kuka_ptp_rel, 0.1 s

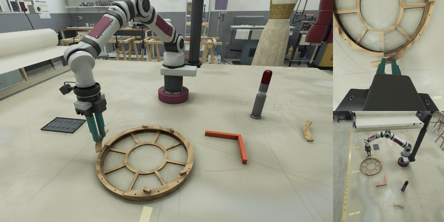R joints 19 54 68 -19 69 -114, 485 -166 75, -1 0 -100, 97 -23 -1, 17. Camera 882 136 418, -85 -17 -49, -19 98 -1

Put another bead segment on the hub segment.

PTP_REL {A1 -0.57, A2 2.59, A3 -3.98, A4 -0.95, A5 1.88, A6 -0.08}
GRIP(0.0)
